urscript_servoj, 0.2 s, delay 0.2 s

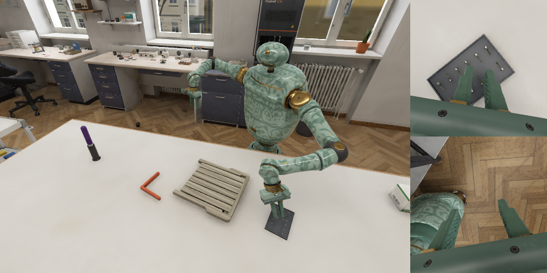R joints 132 80 -126 120 -119 100 -2, 412 -390 151, 0 0 -100, 17 -98 0, 58. L joints 59 70 -58 96 89 -117 -50, 468 544 64, -2 48 -88, 92 -33 -20, 17. Torso joints 251. Base. Camera 977 821 823, -39 -71 -58, -88 47 0
servoj([2.3086, 1.3926, -2.1915, 2.0893, -2.0715, 1.7379, -0.0420]) # right
rq_move(122) # right
servoj([1.0308, 1.2234, -1.0206, 1.6682, 1.5496, -2.0375, -0.8713]) # left
rq_move(215) # left
set_torso([0.251])
set_base([0.000, 0.000, 0.0000])

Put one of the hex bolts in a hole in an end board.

servoj([2.3182, 1.3966, -2.1881, 2.0926, -2.0725, 1.7501, -0.0477]) # right
servoj([1.1704, 1.0216, -1.1883, 1.4948, 1.6358, -2.4834, -0.1682]) # left
set_torso([0.248])
